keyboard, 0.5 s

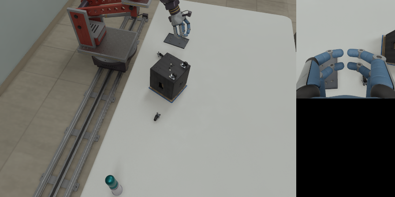R 216 859 994, 45 85 -27, -46 -4 -89, 7, tips 18 -12 131, 18 12 131, -18 11 131, -18 -12 131. Base. Camera 1001, 0 84 54, 100 0 0

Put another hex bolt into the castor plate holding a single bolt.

> d7 f83 w59 i7 q4 j12
